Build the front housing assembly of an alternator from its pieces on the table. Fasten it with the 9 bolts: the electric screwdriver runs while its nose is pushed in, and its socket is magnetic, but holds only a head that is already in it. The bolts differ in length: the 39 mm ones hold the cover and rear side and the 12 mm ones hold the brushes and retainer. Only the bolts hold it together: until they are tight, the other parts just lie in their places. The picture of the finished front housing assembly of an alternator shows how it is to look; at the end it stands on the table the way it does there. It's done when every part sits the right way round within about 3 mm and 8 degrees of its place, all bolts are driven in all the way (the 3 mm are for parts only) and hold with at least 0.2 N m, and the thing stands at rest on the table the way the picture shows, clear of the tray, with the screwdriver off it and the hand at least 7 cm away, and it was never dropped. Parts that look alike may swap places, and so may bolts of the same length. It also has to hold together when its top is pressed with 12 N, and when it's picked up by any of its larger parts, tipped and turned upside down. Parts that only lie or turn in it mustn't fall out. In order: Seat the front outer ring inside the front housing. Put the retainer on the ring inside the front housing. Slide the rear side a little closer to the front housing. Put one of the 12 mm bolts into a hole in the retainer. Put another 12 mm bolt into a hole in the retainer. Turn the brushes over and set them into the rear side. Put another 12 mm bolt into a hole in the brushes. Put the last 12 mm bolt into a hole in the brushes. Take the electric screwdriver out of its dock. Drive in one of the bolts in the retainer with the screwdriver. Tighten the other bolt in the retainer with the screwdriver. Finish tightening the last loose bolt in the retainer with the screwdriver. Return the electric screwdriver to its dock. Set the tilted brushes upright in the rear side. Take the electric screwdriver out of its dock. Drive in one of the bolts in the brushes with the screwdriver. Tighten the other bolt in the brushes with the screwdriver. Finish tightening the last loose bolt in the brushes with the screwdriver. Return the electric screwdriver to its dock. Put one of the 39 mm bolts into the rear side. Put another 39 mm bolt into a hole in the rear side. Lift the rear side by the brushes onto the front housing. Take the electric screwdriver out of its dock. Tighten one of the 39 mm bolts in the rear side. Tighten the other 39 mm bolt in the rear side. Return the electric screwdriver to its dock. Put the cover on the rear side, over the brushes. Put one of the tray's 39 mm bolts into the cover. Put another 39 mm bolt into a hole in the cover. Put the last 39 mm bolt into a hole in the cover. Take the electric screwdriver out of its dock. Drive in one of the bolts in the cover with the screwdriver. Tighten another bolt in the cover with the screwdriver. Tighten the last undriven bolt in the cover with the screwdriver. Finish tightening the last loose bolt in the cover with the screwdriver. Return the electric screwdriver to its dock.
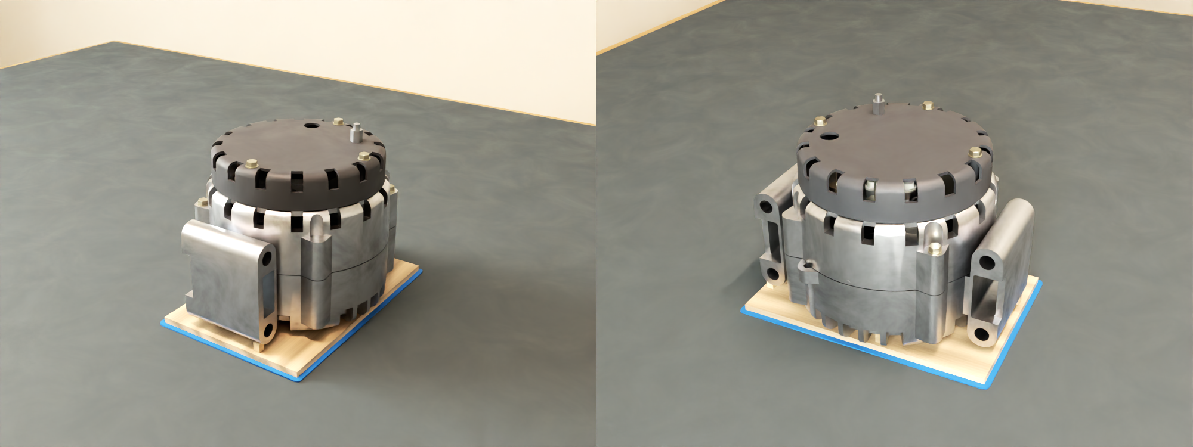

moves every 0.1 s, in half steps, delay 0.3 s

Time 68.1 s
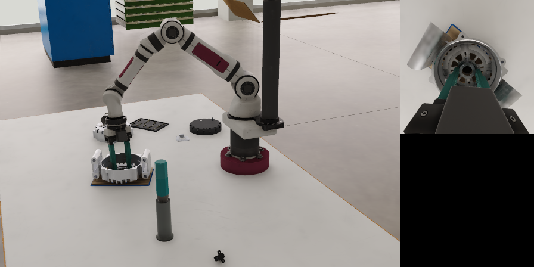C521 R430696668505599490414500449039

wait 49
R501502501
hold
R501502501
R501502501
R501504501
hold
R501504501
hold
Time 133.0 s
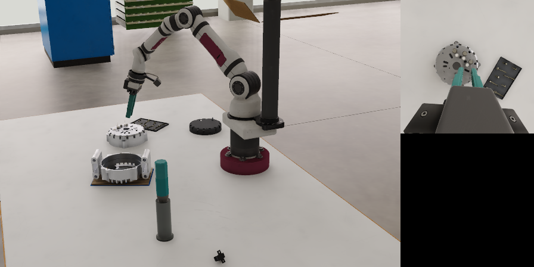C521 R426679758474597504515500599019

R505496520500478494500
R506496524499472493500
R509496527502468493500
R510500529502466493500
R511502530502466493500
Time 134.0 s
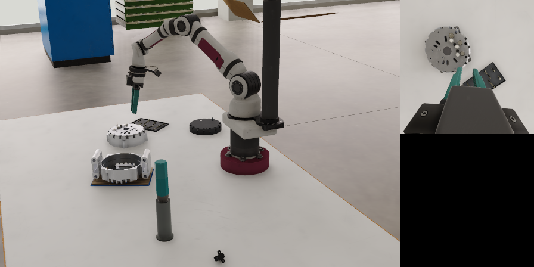C521 R430679770486599495466500594026

R513522532505466493500
R513524532506466495500
R514526533506466495500
R514528533506466495500
R513530529507470496500
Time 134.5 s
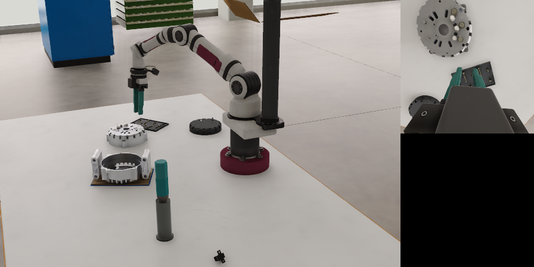C521 R434685778494600495437500578026

R513528526507474496500
R509522519504480496500
R505514514503486497500
R501508507503492500500
hold
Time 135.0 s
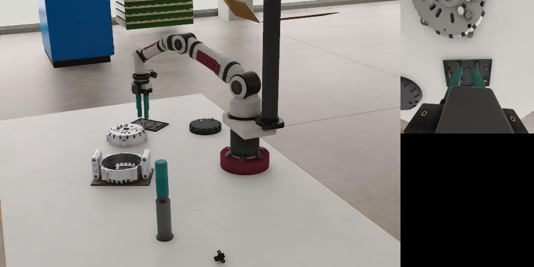C521 R437692786499600499419500558026

hold
hold
R500500500
hold
hold
hold
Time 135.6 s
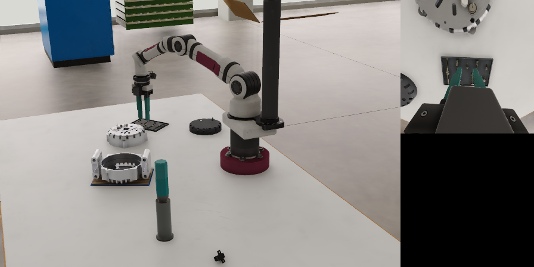C521 R437693787499600500417499556026

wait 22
R500500500500500500487
R500510500500504500500
R500524500500508500500
R501530499500508500500
R501526499500506500500
R500522500
R500520500
R500514500
R500506500
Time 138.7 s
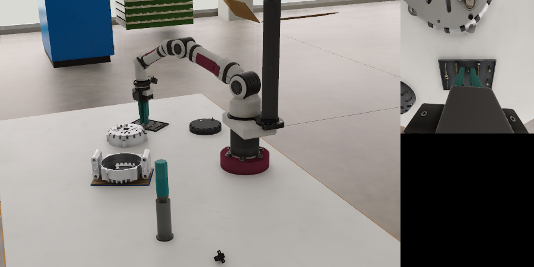C521 R438700787499600500420500560013

R500502500500500500487
hold
hold
hold
hold
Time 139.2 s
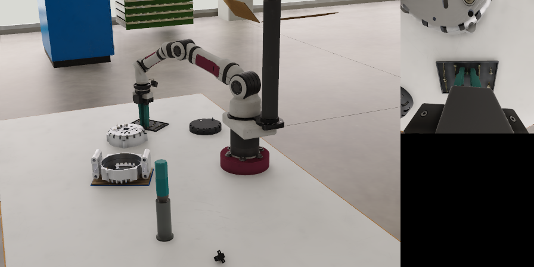C521 R438701787499600500420500560009

R500492500
R500480500
R500472500
R500472500
R500480500
hold
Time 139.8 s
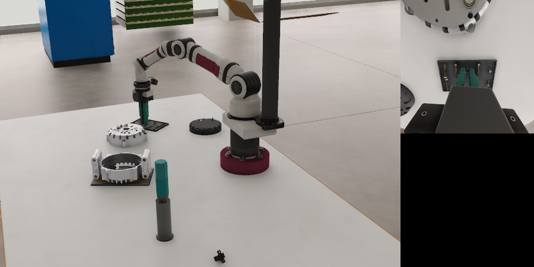C521 R438698787499600500420499560008

hold
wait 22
R500500500500504500500
R500502500500512500500
R501502501500522500500
R501502501500530500500
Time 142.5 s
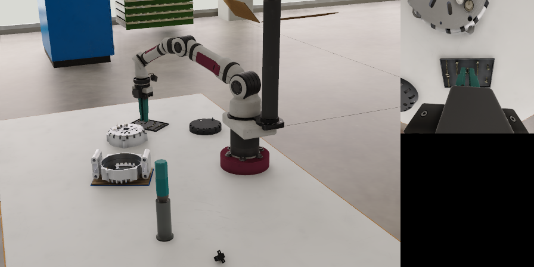C521 R438695787499600500421500561008

R500504503500534500500
R500504503500536500500
R501504501500536500500
R501504501500538500500
R500504503500538500500
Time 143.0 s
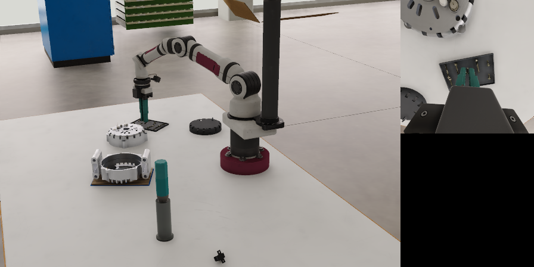C521 R438696787500600500438500578008

R500502503500536500500
R500502503501536501500
R500504503501538501500
R500504503500536500500
R500504503500532500500
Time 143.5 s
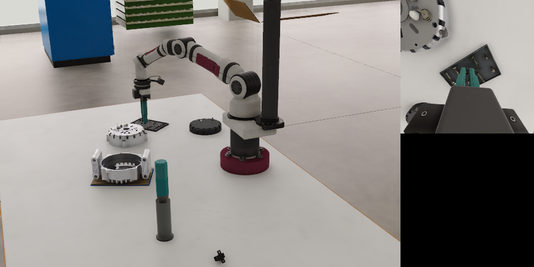C521 R438697787499600500469500595008

R500504503500526500500
R501506501500518500500
R500506500500510500500
hold
R500500500500502500500
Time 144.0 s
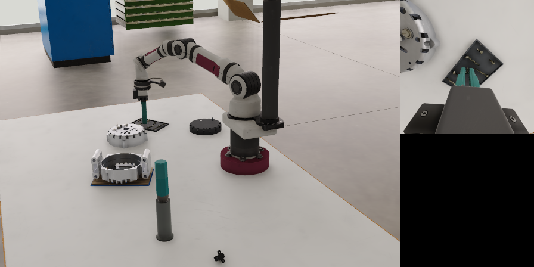C521 R438698788499600500498500600008

hold
hold
hold
hold
R500504500
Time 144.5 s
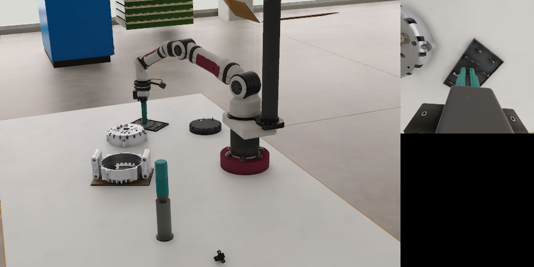C521 R438699788499600501502500600008

R501508499
R500510500
R500508500
R500508500
R500508500
R500510500
R500510500
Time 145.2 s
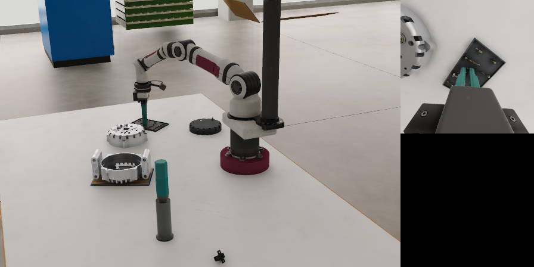C521 R438701788499600500502500600008

R500500500
hold
hold
hold
hold
hold
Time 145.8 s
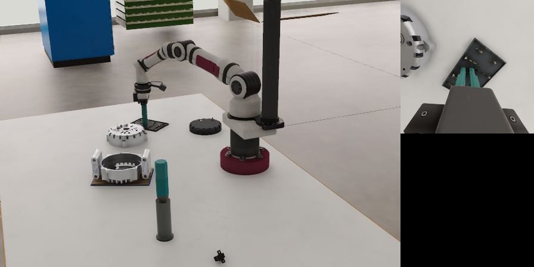C521 R438701788499600500502500600008

hold
R500500500500500500514
R500500500500500500506
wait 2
R500500500500500500512
R500486500
R500468500
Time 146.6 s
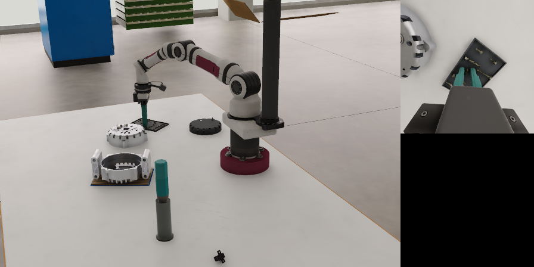C521 R438701788499600500502500600014

R501460499
R501464499
R499476499
R499490499
hold
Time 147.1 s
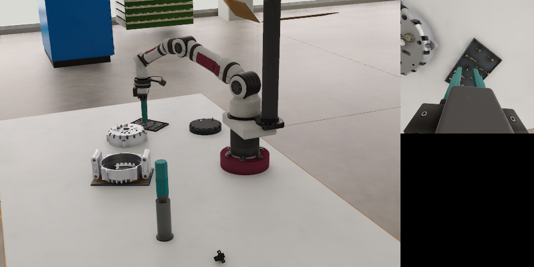C521 R438694788499600501502499600026

hold
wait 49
R503500497500506497500
R507500496499514496500
R510500493499522493500
R513500491500528492500
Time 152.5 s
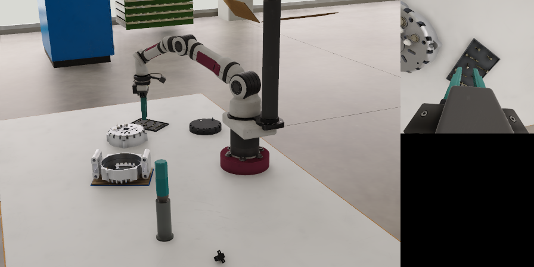C521 R438693787500600500505500600026

R515500487499532490500
R516500485496534490500
R515500487496536490500
R515500489496534490500
R515500489493534490500
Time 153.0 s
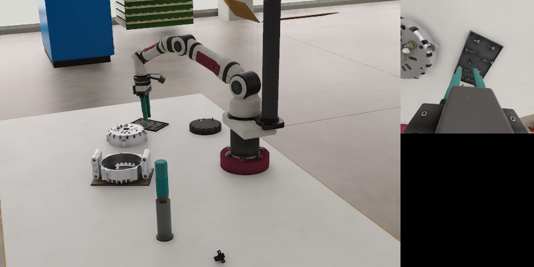C521 R441693785507600498530500595026

R513502491493534490500
R512502489493534490500
R512502489493536490500
R509500489493536493500
R509500489493534493500
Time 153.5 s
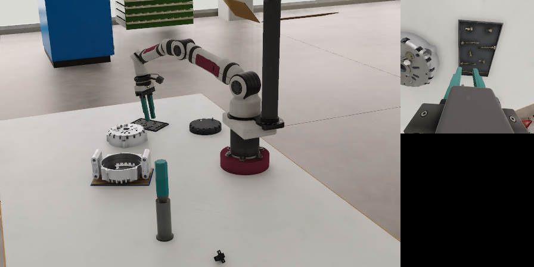C521 R445693782515598489559500580026

R510500491492534494500
R509502492490534492500
R508502490489534494500
R506502489490534495500
R505502490490534495500
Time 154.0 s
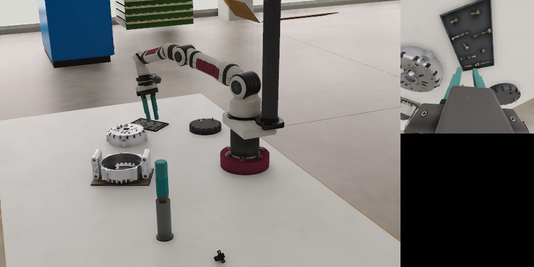C521 R447693779516596477583500556026

R505502490490536495500
R505500490489536497500
R505498493490534498500
R503498494490534498500
R500498494489534499500
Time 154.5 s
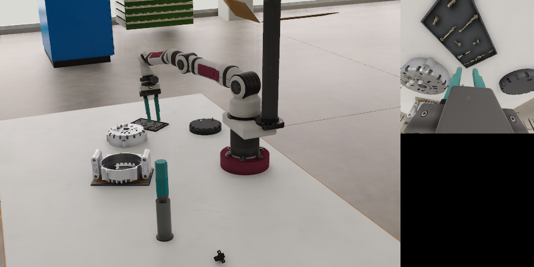C521 R449693777510592463597500526026

R500500497489534499500
R499500499489534499500
R497500500489536502500
R494500500489536502500
R496500501489536502500
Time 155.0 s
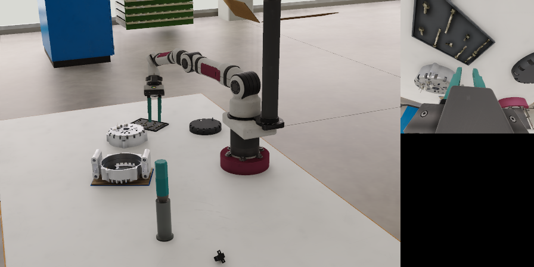C521 R449693776497588453600500494026

R494498503490534504500
R493498504490534504500
R491498505491534505500
R493498507491536505500
R493498507491536505500
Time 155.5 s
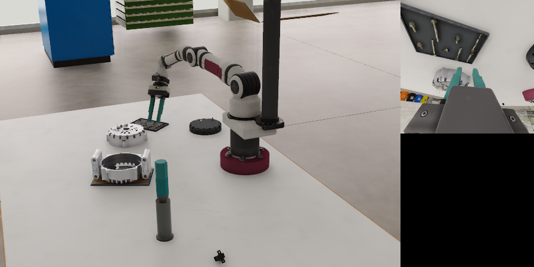C521 R447692776478583448592500461026

R491498508491534505500
R490498509493534507500
R490498509494534508500
R491500508492536510500
R490500509492534510500
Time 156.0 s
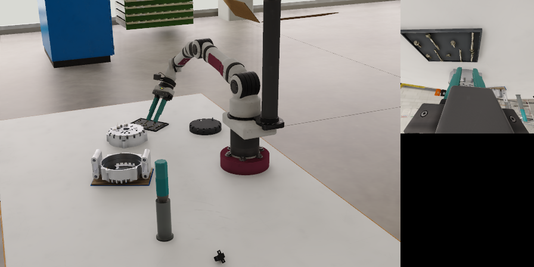C521 R444692778457577452574500433026

R490498512494534508500
R490498512494534508500
R490498512495536510500
R488498514495536510500
R488498516495534510500
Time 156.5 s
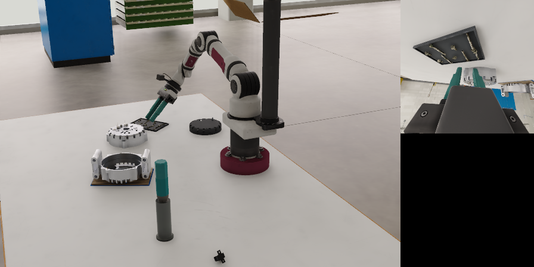C521 R442692781437569465549500413026

R489498518497534511500
R489498518498534510500
R489500518500532508500
R491498517500530508500
R495498513498524507500
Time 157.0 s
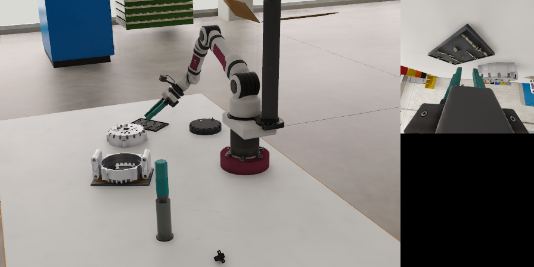C521 R439691786422562486517500401026

R497500508500516506500
R497500506
R500500503500504500500
hold
hold
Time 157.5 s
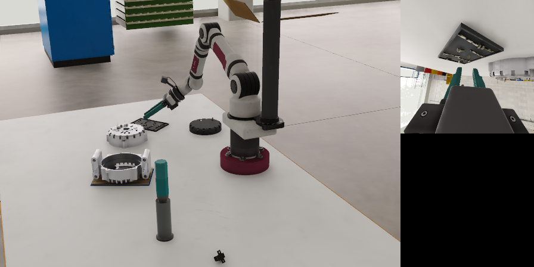C521 R437691789418557501499500400026

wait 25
R500500500500500500487
R500512497
R499528496500502500500
R500530497
R501526499500502500500
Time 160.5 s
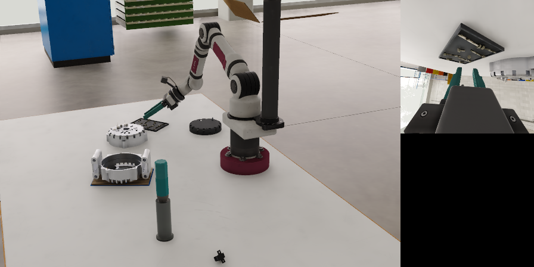C521 R437692789418557502498500400014

R501522499
R500518500
R500510500
hold
hold
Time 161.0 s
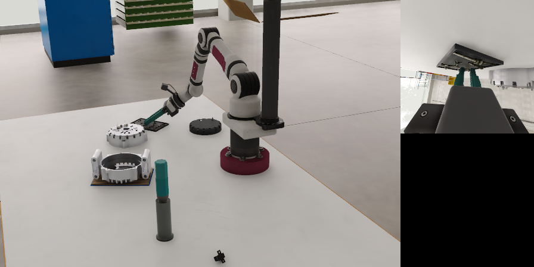C521 R437699789418557503496500400013

hold
R500502500500500500487
hold
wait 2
R499494499
R500480500
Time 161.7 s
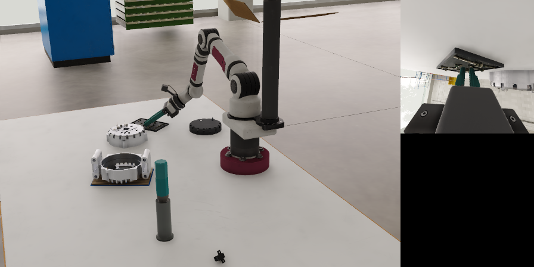C521 R437699789418557503496500400008

R500472500
R501472499
R500482497
R500492500
hold
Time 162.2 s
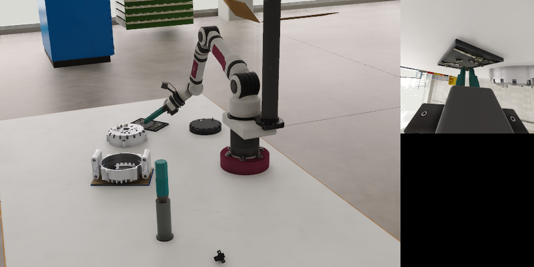C521 R437695788418557503496500400008

hold
hold
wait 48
R496494493501500499500
R490484477502498493500
R484472458501496489500
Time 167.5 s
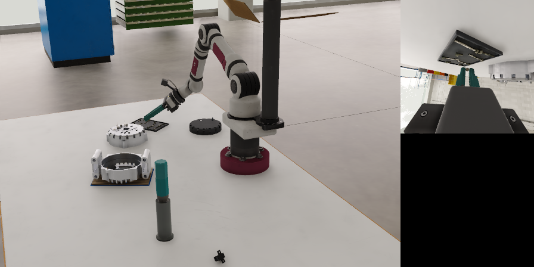C521 R438693788418557503496500400008

R477460439499492484500
R475454425501490480500
R476456417502490479500
R476458414501490477500
R474460412500490476500
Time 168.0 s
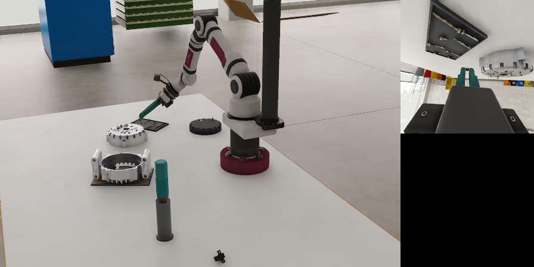C521 R432684773427568501501502400008

R479462414503490476500
R483464416504490478500
R485466419504490478500
R488468424504490478500
R492472426502490479500
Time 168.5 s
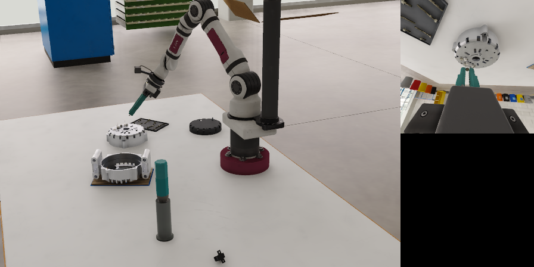C521 R427674752441581498509504400008

R494474427502490479500
R495476426504490478500
R494478419505490476500
R496484412507490472500
R497492408508488471500
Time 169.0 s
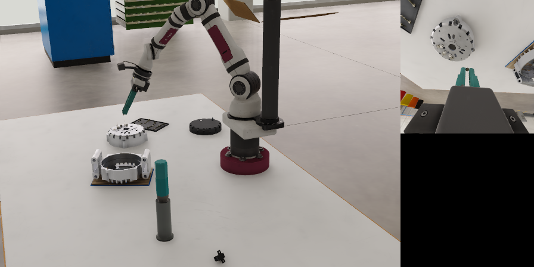C521 R424666729461592497519505402008

R497500405510488469500
R495508405511488468500
R496514404511488468500
R497520405511488471500
R499526406513488472500
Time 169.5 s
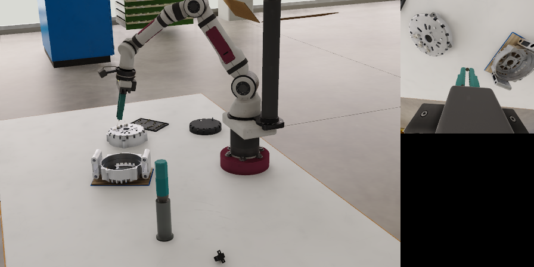C521 R423665707486599503530507405008

R499532406513488472500
R499536406513488472500
R502542407514490474500
R505546414512490478500
R506548424509492481500
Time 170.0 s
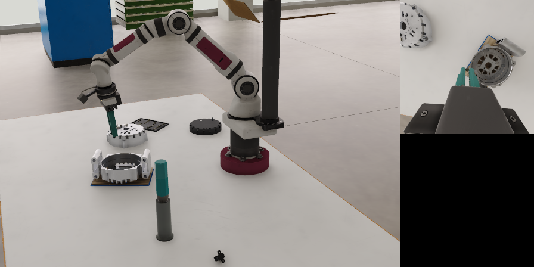C521 R423673681513598516543509410008

R506550441508494485500
R502552466505496493500
R499548487500498497500
R497540497
R499530501
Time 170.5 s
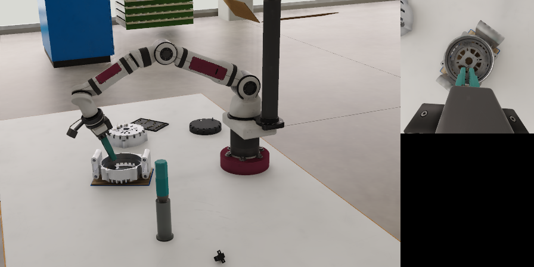C521 R424687663527592527551510414008

hold
R500504500
hold
hold
hold
